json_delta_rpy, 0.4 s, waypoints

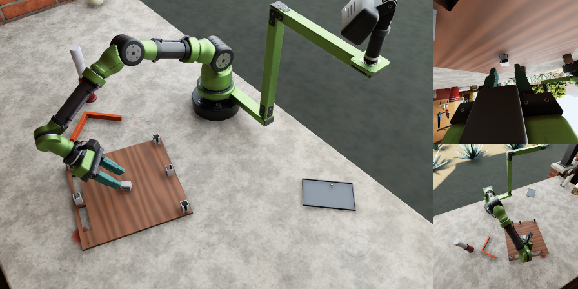R 449 119 54, -53 45 -72, -64 -77 -1, 38. Camera 659 857 970, -41 -54 -74, -79 61 0

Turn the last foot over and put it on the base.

{"arm": {"position": {"x": -9.8, "y": 9.6, "z": -26.1}}}
